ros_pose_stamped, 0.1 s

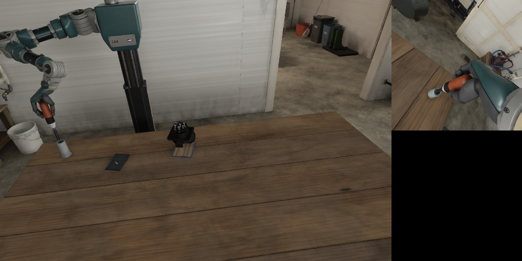R 401 -342 251, 0 0 -100, 3 -100 0, 26, tips 15 24 124, 23 65 125, 6 65 126, -10 43 56, -22 42 51. Base. Camera 1443 253 761, -83 7 -56, 12 99 -6
pose: {position: {x: 0.4014, y: -0.3423, z: 0.2508}, orientation: {x: 1.000, y: 0.015, z: 0.001, w: 0.001}}
gripper: {position: 0.0261}
thumb: {thumb_x: 0.0148, thumb_y: 0.0240, thumb_z: 0.1243}
index: {index_x: 0.0233, index_y: 0.0653, index_z: 0.1253}
middle: {middle_x: 0.0056, middle_y: 0.0649, middle_z: 0.1255}
ring: {ring_x: -0.0101, ring_y: 0.0434, ring_z: 0.0558}
little: {little_x: -0.0218, little_y: 0.0420, little_z: 0.0507}
base: {forward: 0.0000, left: 0.0000, turn_left: 0.000}

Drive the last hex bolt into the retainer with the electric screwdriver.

pose: {position: {x: 0.4109, y: -0.3315, z: 0.2701}, orientation: {x: 0.998, y: 0.067, z: 0.000, w: 0.000}}
gripper: {position: 0.0111}
thumb: {thumb_x: 0.0168, thumb_y: 0.0560, thumb_z: 0.1123}
index: {index_x: 0.0210, index_y: 0.0488, index_z: 0.1194}
middle: {middle_x: 0.0058, middle_y: 0.0498, middle_z: 0.1194}
ring: {ring_x: -0.0101, ring_y: 0.0430, ring_z: 0.0557}
little: {little_x: -0.0211, little_y: 0.0411, little_z: 0.0513}
base: {forward: 0.0000, left: 0.0002, turn_left: 0.000}
